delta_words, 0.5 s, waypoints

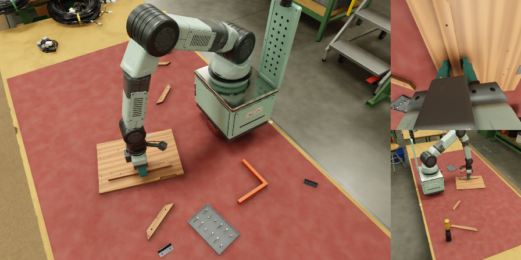R -206 903 591, -1 100 0, -26 0 97, 34. Camera 1690, -1 76 65, 100 1 0

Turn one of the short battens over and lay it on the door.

R right 8 up 28 away 2 tipaway 0 open 7
